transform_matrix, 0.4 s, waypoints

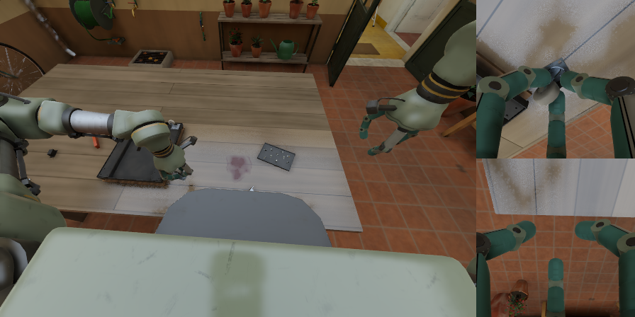R 382 -346 1020, 0 0 -100, 88 -48 0, 46, tips 0 -31 147, 26 16 147, -27 16 147. L 341 231 844, 2 0 -100, -24 -97 0, 14, tips 0 14 144, 14 -6 145, -14 -6 145. Base. Camera 94 4 1359, 53 4 -85, 7 -100 0
right matrix: 0.478 0.878 0.000 0.382 0.878 -0.478 0.004 -0.346 0.004 -0.002 -1.000 1.020; gripper: 0.046; thumb: 0.000 -0.031 0.147; index: 0.026 0.016 0.147; middle: -0.027 0.016 0.147
left matrix: 0.970 -0.241 0.018 0.341 -0.241 -0.971 -0.001 0.231 0.017 -0.003 -1.000 0.844; gripper: 0.014; thumb: 0.000 0.014 0.144; index: 0.014 -0.006 0.145; middle: -0.014 -0.006 0.145
base: 0.000 0.000 0.000

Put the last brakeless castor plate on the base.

right matrix: 0.478 0.878 0.000 0.382 0.878 -0.478 0.004 -0.345 0.003 -0.002 -1.000 1.020; thumb: 0.000 -0.030 0.146; index: 0.026 0.015 0.146; middle: -0.026 0.015 0.147
left matrix: 0.997 -0.064 0.033 0.344 -0.065 -0.998 0.010 0.325 0.033 -0.012 -0.999 0.859; gripper: 0.000; thumb: 0.000 0.015 0.144; index: 0.009 -0.005 0.143; middle: -0.009 -0.005 0.143
